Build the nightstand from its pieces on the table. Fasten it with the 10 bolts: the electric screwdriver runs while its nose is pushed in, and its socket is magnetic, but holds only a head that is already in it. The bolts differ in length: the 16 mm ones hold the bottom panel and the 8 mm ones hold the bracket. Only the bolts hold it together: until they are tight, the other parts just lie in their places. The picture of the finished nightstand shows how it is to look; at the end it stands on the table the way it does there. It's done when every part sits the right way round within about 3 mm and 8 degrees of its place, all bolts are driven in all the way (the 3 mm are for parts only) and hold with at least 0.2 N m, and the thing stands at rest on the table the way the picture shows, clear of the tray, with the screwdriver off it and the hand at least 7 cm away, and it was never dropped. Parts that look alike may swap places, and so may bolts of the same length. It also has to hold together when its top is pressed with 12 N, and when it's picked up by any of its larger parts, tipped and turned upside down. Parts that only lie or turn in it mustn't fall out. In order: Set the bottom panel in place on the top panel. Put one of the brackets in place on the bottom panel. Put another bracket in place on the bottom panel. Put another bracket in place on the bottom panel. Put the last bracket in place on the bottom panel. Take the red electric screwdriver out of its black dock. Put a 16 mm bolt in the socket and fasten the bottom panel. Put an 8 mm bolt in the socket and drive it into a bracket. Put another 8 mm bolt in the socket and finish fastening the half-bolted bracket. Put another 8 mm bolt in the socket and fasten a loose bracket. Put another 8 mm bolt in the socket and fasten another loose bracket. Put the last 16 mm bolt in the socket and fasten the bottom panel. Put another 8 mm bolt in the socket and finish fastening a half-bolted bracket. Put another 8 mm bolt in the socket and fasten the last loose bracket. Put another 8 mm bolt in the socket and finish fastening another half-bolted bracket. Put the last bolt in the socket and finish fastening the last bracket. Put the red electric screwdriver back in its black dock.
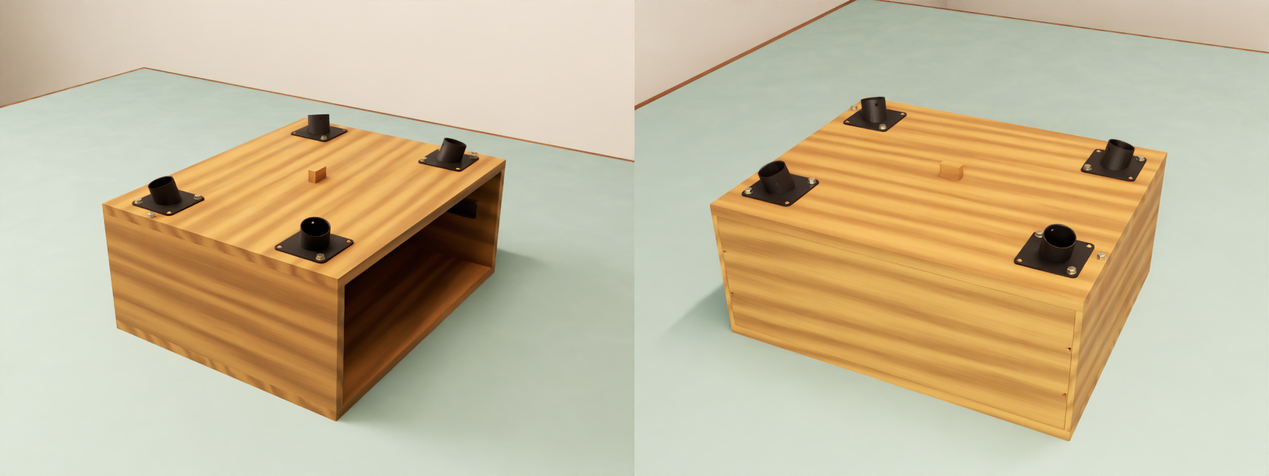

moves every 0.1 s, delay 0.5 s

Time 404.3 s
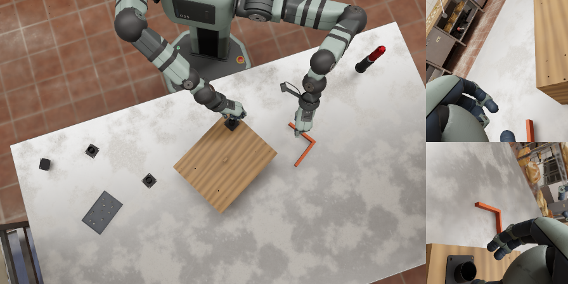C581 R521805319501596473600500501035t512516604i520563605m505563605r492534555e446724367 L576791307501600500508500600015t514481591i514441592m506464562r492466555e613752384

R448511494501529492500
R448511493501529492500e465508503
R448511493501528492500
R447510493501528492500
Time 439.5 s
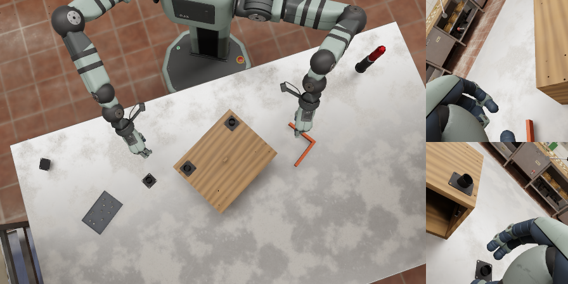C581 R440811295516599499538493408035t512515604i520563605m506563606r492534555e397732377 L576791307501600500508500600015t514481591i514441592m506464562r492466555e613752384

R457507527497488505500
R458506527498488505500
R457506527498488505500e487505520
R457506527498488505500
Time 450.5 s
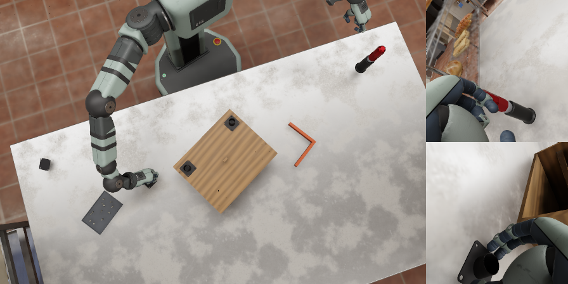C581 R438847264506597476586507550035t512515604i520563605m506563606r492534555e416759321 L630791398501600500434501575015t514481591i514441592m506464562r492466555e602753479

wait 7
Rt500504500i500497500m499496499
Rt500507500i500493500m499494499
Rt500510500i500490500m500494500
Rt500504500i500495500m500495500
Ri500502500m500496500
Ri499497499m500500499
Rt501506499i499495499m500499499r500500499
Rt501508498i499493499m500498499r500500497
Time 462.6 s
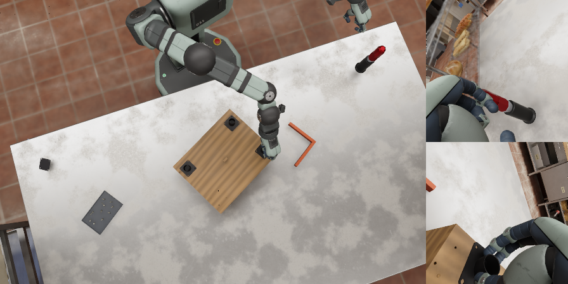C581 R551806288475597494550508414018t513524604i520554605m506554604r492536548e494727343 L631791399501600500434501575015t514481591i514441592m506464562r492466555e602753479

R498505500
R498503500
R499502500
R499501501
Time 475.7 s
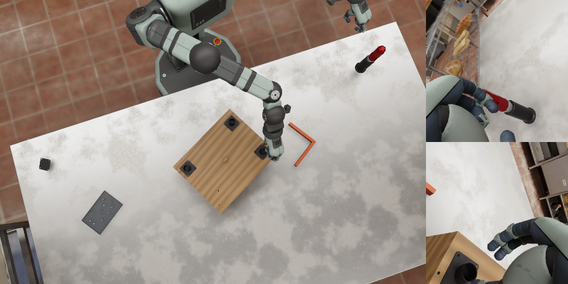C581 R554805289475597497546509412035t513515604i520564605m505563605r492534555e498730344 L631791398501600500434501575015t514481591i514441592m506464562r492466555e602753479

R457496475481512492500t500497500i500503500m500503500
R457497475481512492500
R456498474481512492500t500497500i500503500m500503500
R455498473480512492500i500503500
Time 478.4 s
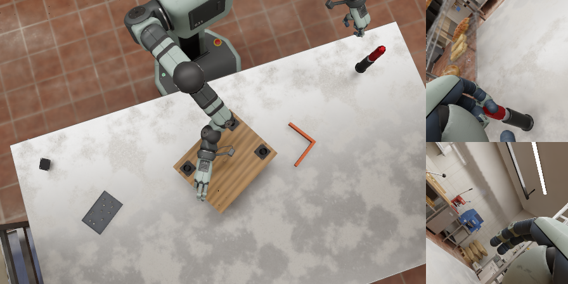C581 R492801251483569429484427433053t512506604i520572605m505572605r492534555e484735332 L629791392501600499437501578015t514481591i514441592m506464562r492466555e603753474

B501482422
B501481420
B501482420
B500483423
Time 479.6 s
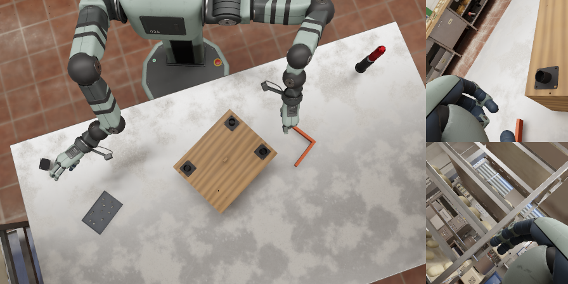C581 R368801271445568452449427455053t512506604i520572605m505572605r492534555e408735341 L561791308501600499494501600015t514481591i514441592m506464562r492466555e587753389

hold
hold
hold
hold
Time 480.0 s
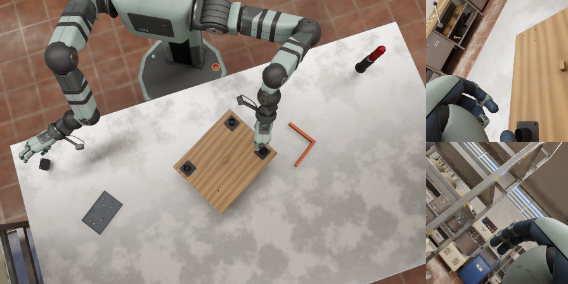C581 R343801285439568459443427462053t512506604i520572605m505572605r492534555e394736349 L540791296501600499507501600015t514481591i514441592m506464562r492466555e577753373

hold
hold
hold
hold
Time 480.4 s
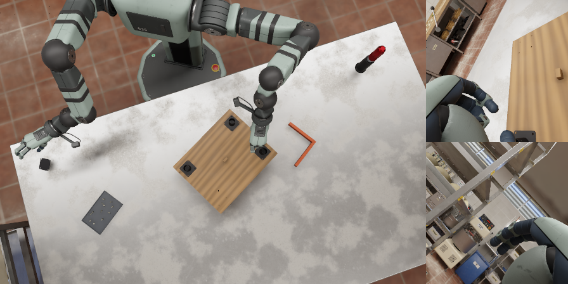C581 R341801287438568460443427463053t512506604i520572605m505572605r492534555e392736350 L538791295500600499508501600015t514481591i514441592m506464562r492466555e576753371

hold
hold
hold
hold
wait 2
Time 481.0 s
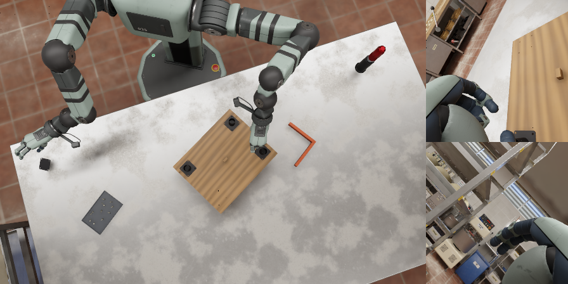C581 R341801287438568460443427463053t512506604i520572605m505572605r492534555e392736350 L538791295500600499508501600015t514481591i514441592m506464562r492466555e576753371

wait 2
R499504501
R500510501e506509495
R500520501e511517492
R501530501
R502540500
R501545500
R500545501
R500540502500499499500
R500530502
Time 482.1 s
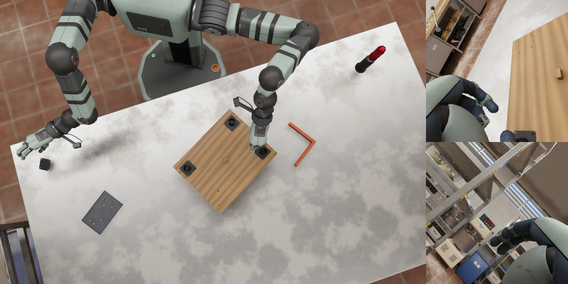C581 R341805287438568460443427463053t512506604i520572605m505572605r492534555e394739349 L538791295500600499508501600015t514481591i514441592m506464562r492466555e576753371

R500519501
R500509501
R500503501
hold
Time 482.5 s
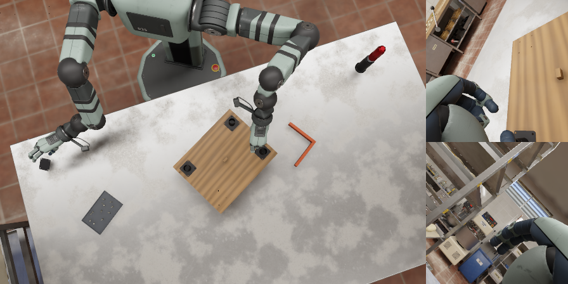C581 R342824286438568461443427463053t512506604i520572605m505572605r492534555e395756345 L538791295500600499508501600015t514481591i514441592m506464562r492466555e576753371

hold
hold
hold
hold
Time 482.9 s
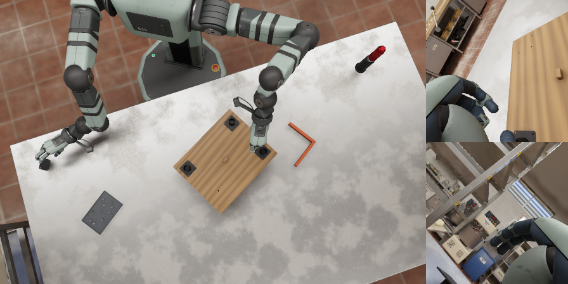C581 R342833286439569460443427462053t512506604i520572605m505572605r492534555e396765344 L538791295500600499508501600015t514481591i514441592m506464562r492466555e576753371

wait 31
R499500501
R497502500
R493505499500501501500
R489508497
R487511496500501500500
R487511495
R490510496
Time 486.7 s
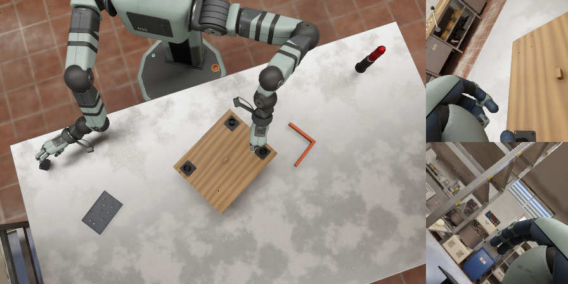C581 R342834286439569460443427462053t512506604i520572605m505572605r492534555e396765344 L538791295500600499508501600015t514481591i514441592m506464562r492466555e576753371

R492508497
R493506497
R495505498
R497502499
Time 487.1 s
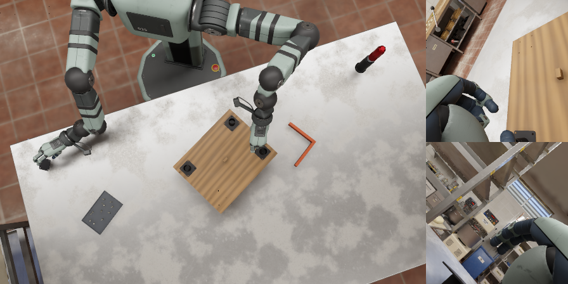C581 R338838285438568461442427463053t512506604i520572605m505572605r492534555e394770344 L538791295500600499508501600015t514481591i514441592m506464562r492466555e576753371

hold
R499500501
hold
hold
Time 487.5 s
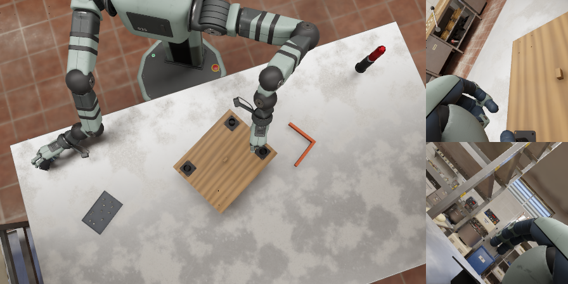C581 R335841283438568461443427463053t512506604i520572605m505572605r492534555e393775345 L538791295500600499508501600015t514481591i514441592m506464562r492466555e576753371

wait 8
Rt500501500i500499500
Rt500505500i500495500m500496500
Rt500506500i500494500m500495500
Ri500494500
Rt500505500i500495500m500495500
Rt500504500i500495500m500495500
Rt500504500i500495500m500495500
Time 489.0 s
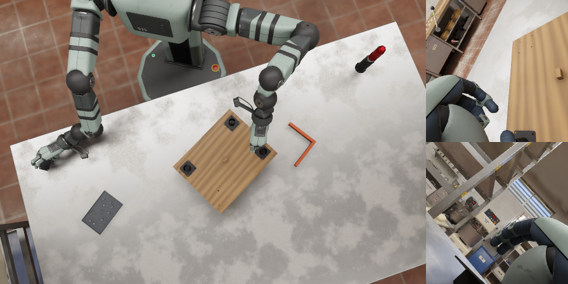C581 R334842282438568461443427463053t512506604i520572605m505572605r492534555e393776345 L538791295500600499508501600015t514481591i514441592m506464562r492466555e576753371

Rt500504500i500496500m500495500
Rt500504500i500496500m500496500
Rt500504500i500496500m500496500
Rt500504500i500496500m500496500
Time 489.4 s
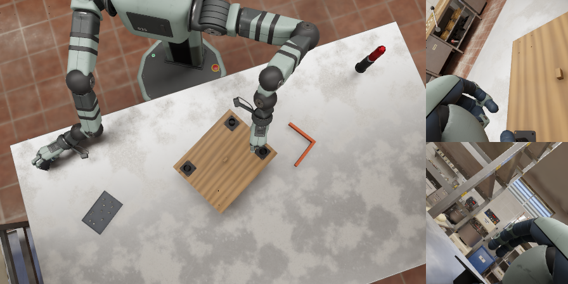C581 R334842282438568461443427463042t512512604i520565605m505567605r492534555e393776345 L538791295500600499508501600015t514481591i514441592m506464562r492466555e576753371

Rt500504500i500496500m500496500
Rt500504500i500496500m500496500
Rt500504500i500496500m500496500
Rt500504500i500496500m500496500
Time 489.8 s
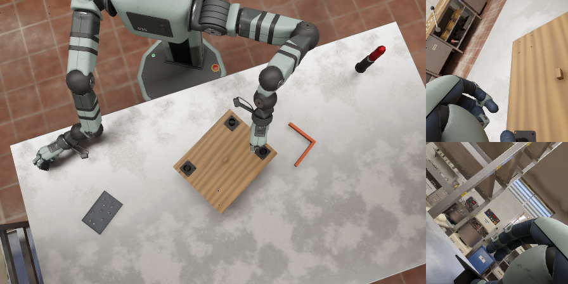C581 R334842282438568461443427463032t512516604i520560605m505561605r492534555e393776345 L538791295500600499508501600015t514481591i514441592m506464562r492466555e576753371

Rt500504500i500496500m500496500
Rt500504500i500496500m500496500
Rt500505500i500496500m500496500
Rt500505500i500496500m500496500
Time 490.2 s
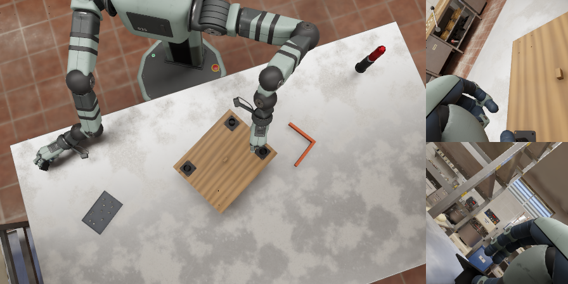C581 R334842282438568461443427463023t513521604i520555605m505557605r492534555e393776345 L538791295500600499508501600015t514481591i514441592m506464562r492466555e576753371

Rt500505500i500496500m500496500
Rt500505500i500496500m500495500
Rt500505500i500495500m500495500
Rt500505500m500495500
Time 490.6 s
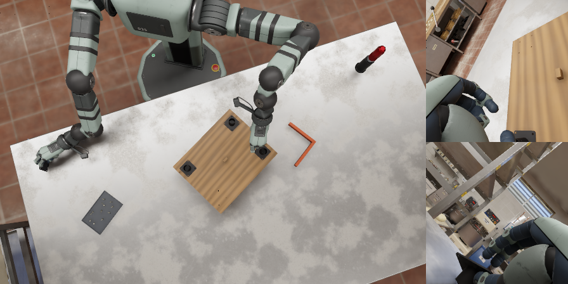C581 R334842282438568461443427463014t513525605i520550605m505552605r492534555e393776345 L538791295500600499508501600015t514481591i514441592m506464562r492466555e576753371

Rt500505500i500497500
Rt500504498i499499499m500499499
Rt501508496i499497498m500498497r500500498
Rt501510495i498495497m500496497
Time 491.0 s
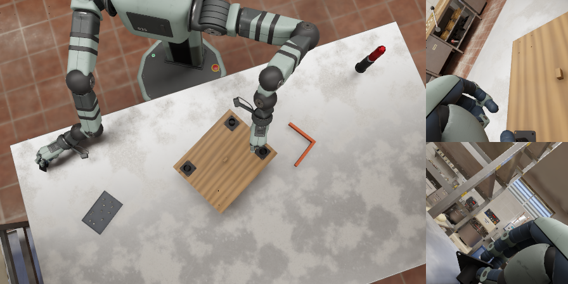C581 R334842282438568461443427463004t513530605i520546605m505547605r492534555e393776345 L538791295500600499508501600015t514481591i514441592m506464562r492466555e576753371

Rr500500497
Rt501509497
Rr500500498
Rr500500498
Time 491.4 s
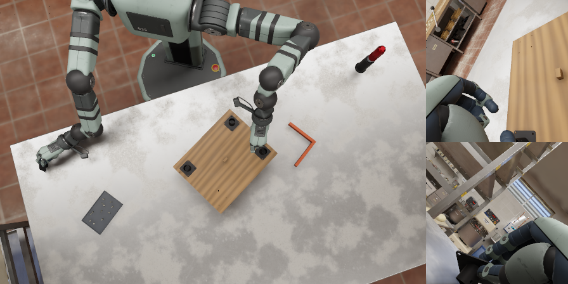C581 R334842282438568461443427463000t513533605i520544606m505544606r492534555e393776345 L538791295500600499508501600015t514481591i514441592m506464562r492466555e576753371

Ri499496499r500500498
Rr500500498
Rr500500498
Ri499495498r500501498
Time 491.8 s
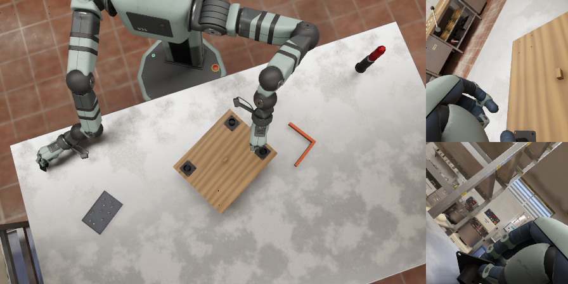C581 R334842282438568461443427463000t513534604i519543605m505544605r492534552e393776345 L538791295500600499508501600015t514481591i514441592m506464562r492466555e576753371

Rr500501498
hold
Rr500501499
Rr500501499
hold
